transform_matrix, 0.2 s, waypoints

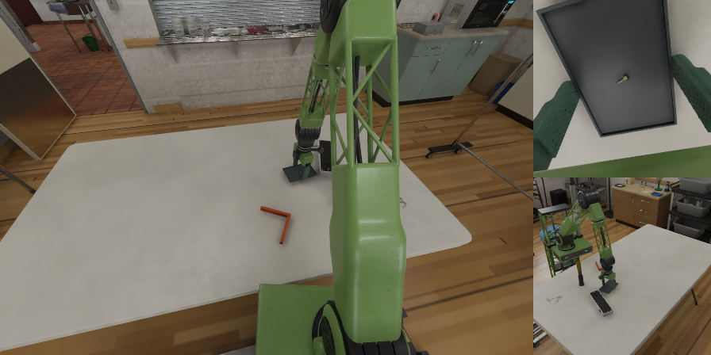R 722 55 27, 1 0 -100, -93 -36 -1, 96. Base. Head 2 48. Camera 19 197 746, 67 2 -74, 3 -100 0
matrix: 0.362 -0.932 0.006 0.722 -0.932 -0.362 0.001 0.055 0.001 -0.006 -1.000 0.027; gripper: 0.096
base: 0.000 0.000 0.000
head: 0.034 0.836

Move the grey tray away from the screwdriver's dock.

matrix: 0.362 -0.932 0.009 0.745 -0.932 -0.362 0.002 0.084 0.001 -0.009 -1.000 0.036; gripper: 0.088
